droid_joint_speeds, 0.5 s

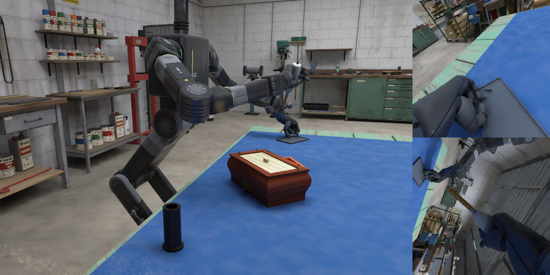R joints 56 40 -62 104 -32 16 26, 516 19 325, 80 59 -8, -55 78 30, 0, tips 18 66 115, 20 78 126, 4 42 122, -12 59 120, -29 65 109. L joints 9 57 -29 102 18 -64 96, 446 419 1, 19 -18 -96, -60 -80 3, 3, tips 18 -34 106, 18 -61 108, 7 -43 74, -10 -41 66, -21 -39 60. Torso joints 312. Base. Camera 591 -1251 401, -35 91 -24, 93 36 -1

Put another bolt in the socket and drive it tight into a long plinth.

[0.00, 0.00, 0.00, 0.00, 0.00, 0.00, 0.00, 1.00, 0.000, 0.000, 0.000, 0.000, 0.000, 0.000, 0.000, 0.000, 0.000, 0.000, 0.000, 0.000, 0.000, 0.000, 0.000, -0.01, -0.01, 0.00, 0.03, -0.02, -0.02, 0.02, 0.97, 0.000, 0.000, 0.000, 0.000, 0.002, 0.000, 0.000, 0.000, 0.000, 0.000, 0.000, 0.000, 0.000, 0.000, 0.000, 0.000, 0.000, 0.000, 0.000]
